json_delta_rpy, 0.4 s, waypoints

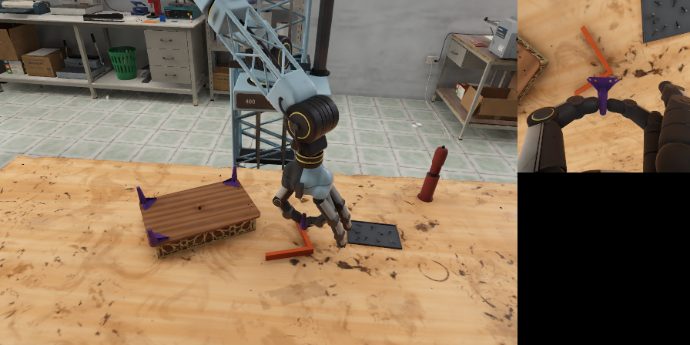R 714 131 130, -1 3 -100, 34 94 3, 9, tips 0 -18 158, 30 101 174, 0 14 160, -30 99 174. Camera 1359 60 702, -83 -6 -56, -8 100 2

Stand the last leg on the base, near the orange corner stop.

{"arm": {"position": {"x": -22.9, "y": -35.7, "z": 1.3}, "rotation": {"roll": 0.1, "pitch": -1.0, "yaw": 25.6}, "grip": 0.00, "thumb": {"thumb_x": 0.0, "thumb_y": 2.3, "thumb_z": -1.2}, "index": {"index_x": 0.0, "index_y": 0.4, "index_z": -0.3}, "middle": {"middle_x": 0.0, "middle_y": -4.9, "middle_z": -2.2}, "ring": {"ring_x": 0.0, "ring_y": 0.1, "ring_z": -0.1}}}
